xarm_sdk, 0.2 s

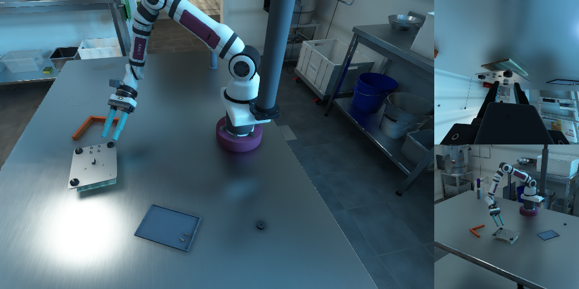R 445 -12 73, 42 73 -54, -87 50 0, 32. Camera 218 646 588, -15 -72 -68, -98 20 0
arm.set_servo_cartesian([445.4, -12.2, 73.3, -179.8, 57.4, -119.9])
arm.set_gripper_position(338)

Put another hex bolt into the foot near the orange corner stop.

arm.set_servo_cartesian([443.5, -5.1, 74.0, -179.7, 56.3, -118.8])
